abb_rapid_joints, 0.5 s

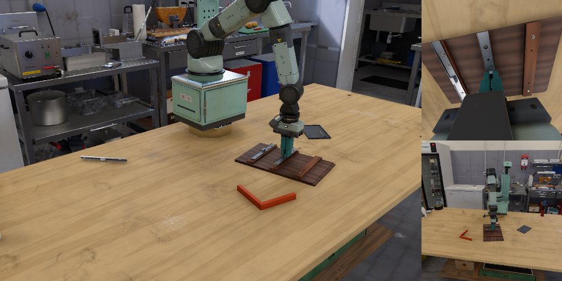R joints 4 53 8 113 -25 16 -78, 426 -9 45, 0 0 -100, 97 23 0, 7. Camera 1220 -1065 647, -69 60 -40, 66 75 0
MoveAbsJ [3.7,52.8,8.0,113.5,-25.0,15.6,-77.7], vmax, fine, tool0;
g_MoveTo 6.9;

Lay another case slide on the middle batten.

MoveAbsJ [3.8,53.2,7.9,113.8,-25.0,14.4,-77.4], vmax, fine, tool0;
g_MoveTo 0.0;
